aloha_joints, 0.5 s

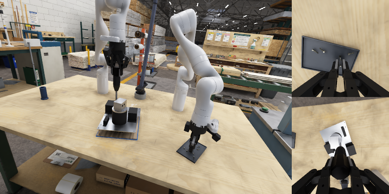R joints 39 29 -1 65 0 86 -44, 459 2 324, 0 1 -100, -8 -100 -1, 34. L joints 11 47 38 102 -39 46 -33, 521 433 39, 0 0 -100, 98 -19 0, 8. Camera 1110 328 501, -89 -22 -39, -28 95 10
[0.198, 0.817, 0.663, 1.775, -0.683, 0.795, -0.569, 0.09, 0.677, 0.503, -0.013, 1.138, -0.006, 1.493, -0.770, 0.40]

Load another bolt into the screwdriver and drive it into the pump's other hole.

[0.195, 0.843, 0.658, 1.779, -0.713, 0.775, -0.520, 0.11, 0.677, 0.503, -0.013, 1.143, -0.006, 1.488, -0.771, 0.28]
